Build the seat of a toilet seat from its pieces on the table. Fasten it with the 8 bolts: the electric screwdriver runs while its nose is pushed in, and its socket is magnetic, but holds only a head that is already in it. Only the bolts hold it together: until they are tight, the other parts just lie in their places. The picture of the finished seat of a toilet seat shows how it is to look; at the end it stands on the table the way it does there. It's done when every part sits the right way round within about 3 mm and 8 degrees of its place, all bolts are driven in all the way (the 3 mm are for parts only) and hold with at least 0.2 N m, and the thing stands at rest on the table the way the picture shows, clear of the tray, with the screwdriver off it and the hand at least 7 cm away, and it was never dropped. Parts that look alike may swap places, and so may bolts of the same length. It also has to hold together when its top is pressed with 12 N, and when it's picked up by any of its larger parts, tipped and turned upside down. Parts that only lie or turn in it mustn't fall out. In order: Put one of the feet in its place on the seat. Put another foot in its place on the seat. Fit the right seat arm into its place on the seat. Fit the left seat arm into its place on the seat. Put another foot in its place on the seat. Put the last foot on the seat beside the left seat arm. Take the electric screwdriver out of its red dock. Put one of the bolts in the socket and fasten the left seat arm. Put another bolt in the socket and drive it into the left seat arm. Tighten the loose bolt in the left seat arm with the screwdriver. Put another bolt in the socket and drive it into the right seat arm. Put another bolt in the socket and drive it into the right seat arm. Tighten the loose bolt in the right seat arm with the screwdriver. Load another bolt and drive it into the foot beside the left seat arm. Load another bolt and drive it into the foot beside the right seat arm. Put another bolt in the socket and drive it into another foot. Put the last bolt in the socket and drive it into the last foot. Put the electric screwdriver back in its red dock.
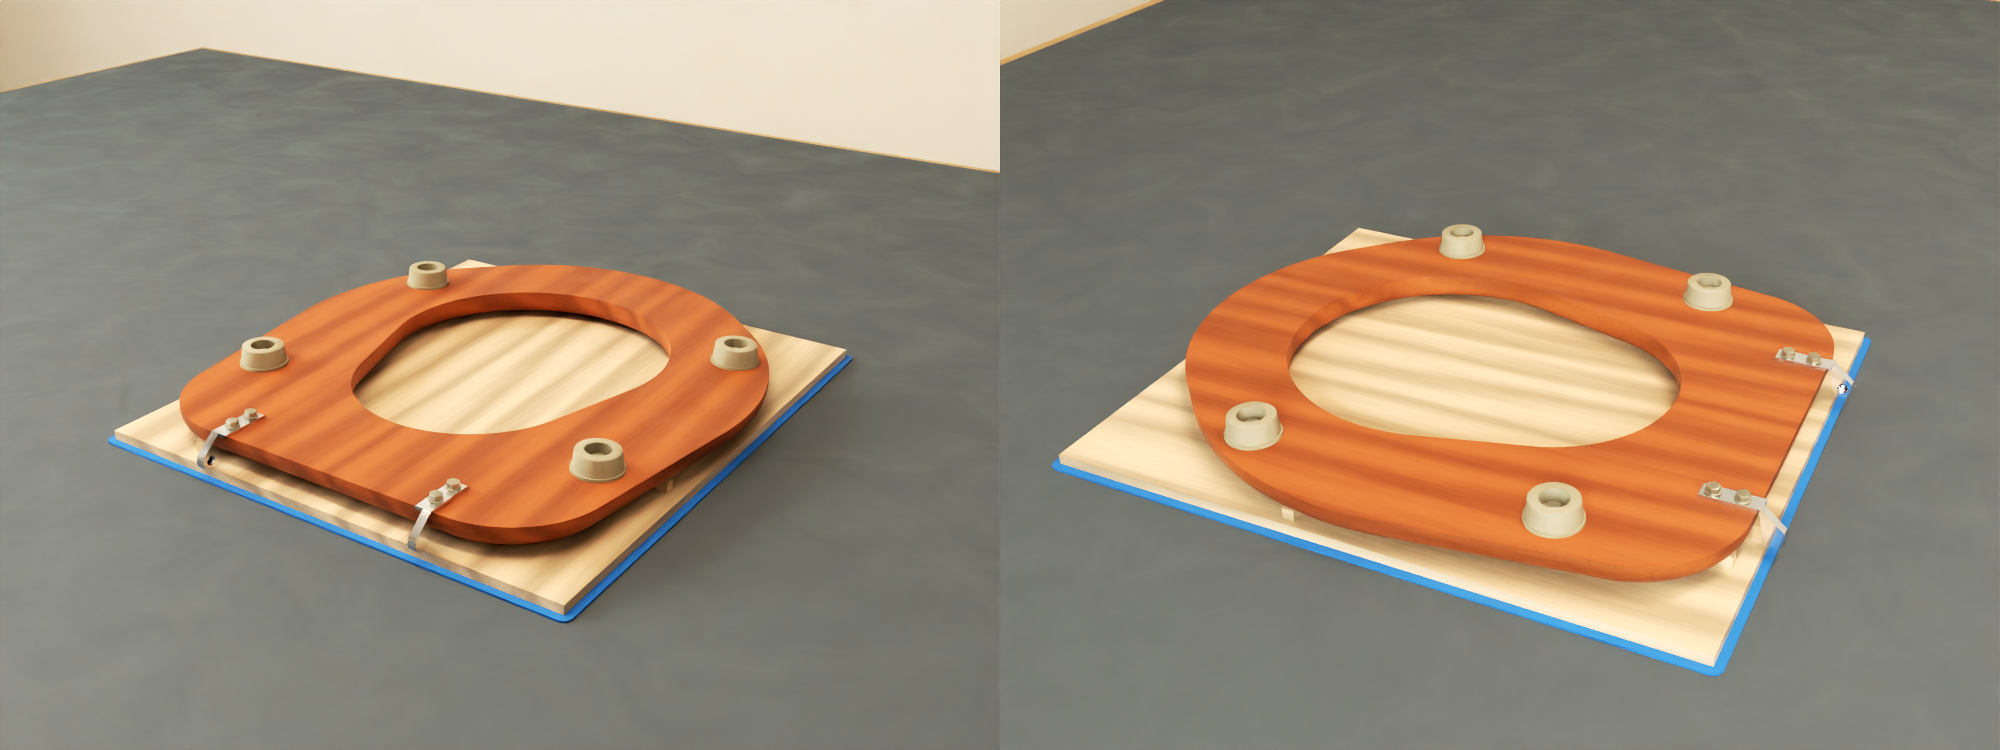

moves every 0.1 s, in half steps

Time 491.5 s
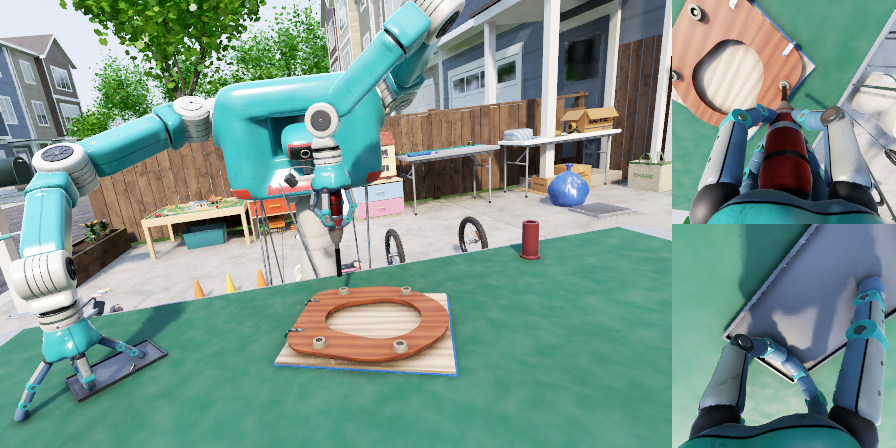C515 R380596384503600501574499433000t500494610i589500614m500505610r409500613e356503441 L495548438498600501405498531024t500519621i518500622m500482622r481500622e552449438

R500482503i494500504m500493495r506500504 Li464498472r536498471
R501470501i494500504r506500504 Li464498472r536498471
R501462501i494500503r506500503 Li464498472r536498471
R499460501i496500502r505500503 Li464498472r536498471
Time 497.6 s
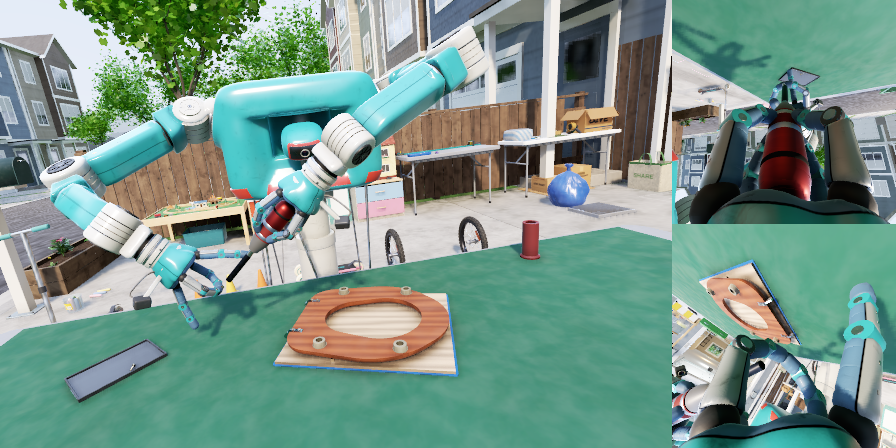C515 R439567406569571516478500598000t500496611i585500617m500504611r415500617e353510448 L465540404425566505536546419024t500519621i518500622m500482622r481500622e562474434

L487508505487512502500i464497472r536497471
L494502503492508500500i464497472r536497471
Lt500474484i464497472r536497471
L500494503i464497472r536497471
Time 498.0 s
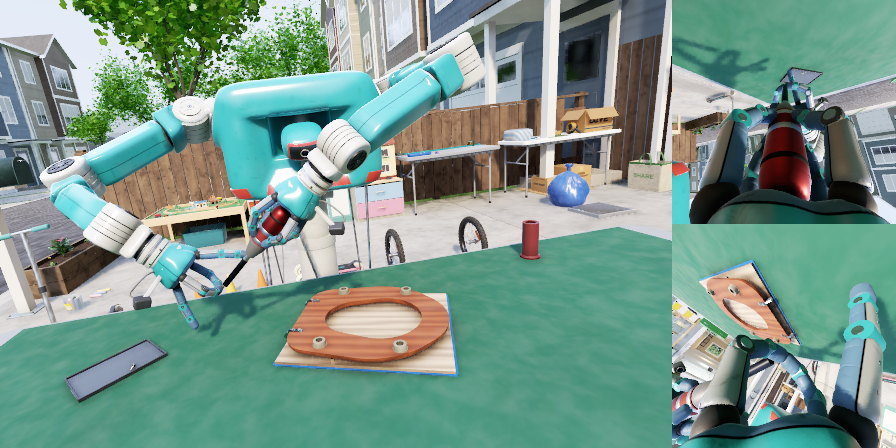C515 R439567406569571516478500598000t500496611i585500617m500504611r415500617e353510448 L463542405426567505529539413024t500519621i518500622m500482622r481500622e561476434

Li464497472r536497471
Li464497472r536497471
Li464497471r536497470
Li464497471r536497470
Li464497471r536497470
Li464497472r536497471
Li464497472r536497471
Li464497471m499537468r536497470
Li464497471r536497470
Li464497471r536497470
L499496501i464497472r536497471
L497498503i464497472r536497471
L494500503i464497472r536497471
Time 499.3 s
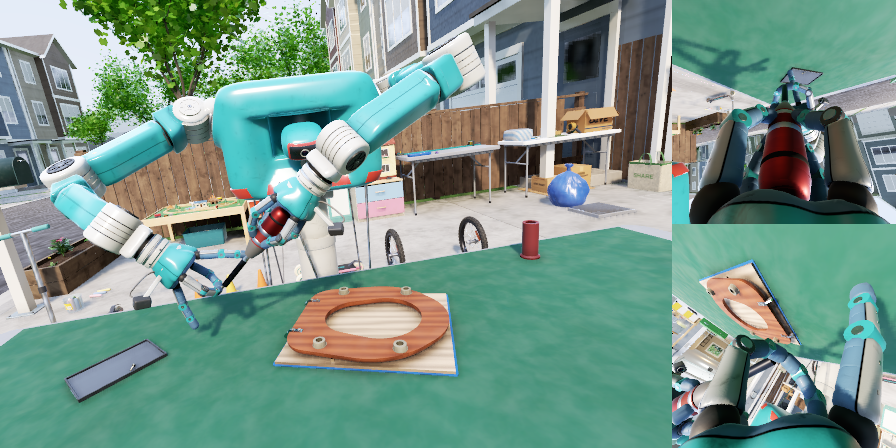C515 R439567406569571516478500598000t500496611i585500617m500504611r415500617e353510448 L463542405426567505529539413024t500519621i518500622m500482622r481500622e560477434

L494500503i464497471r536497470
L496498502i464497471r536497470
L497498503i464497471r536497470
L496498504i464497472r536497471
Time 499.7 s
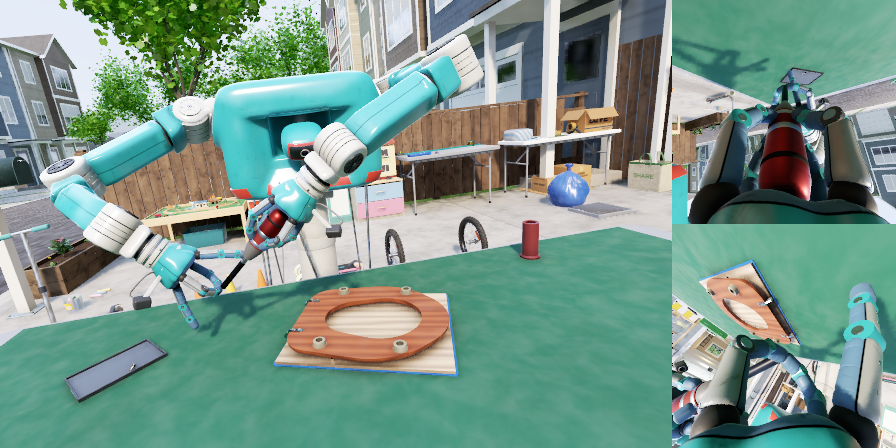C515 R439567406569571516478500598000t500496611i585500617m500504611r415500617e353510448 L462543405426567505529539413024t500519621i518500622m500482622r481500622e559477434

L496498504i464497472r536497471
L494498503i464497472r536497471
L496498502i464497471r536497470
L496498504i464497471r536497470
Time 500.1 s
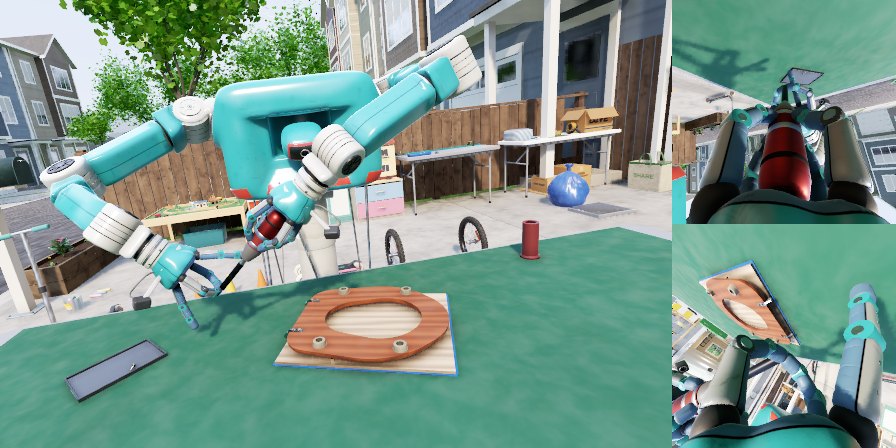C515 R438568407569571516478499598000t500496611i585500617m500504611r415500617e353510448 L461544405426567505529539413024t500519621i518500622m500482622r481500622e559478434

Li464497472r536497471
R501492501 Li464497472r536497471
Li464497471r536497471
Li464497471r536497471
Li464497471r536497471
Li464497471r536497471
Li464497471r536497471
Li464497471r536497471
Li464497471r536497471
Li464497471r536497471
Li464497471r536497471
Li464497471r536497471
Li464497471r536497471
Li464497471r536497471
Li464497471r536497471
R503496503t500502498m500496497 Li464497471r536497471
Rt500501499m500499499 Li464497471r536497471
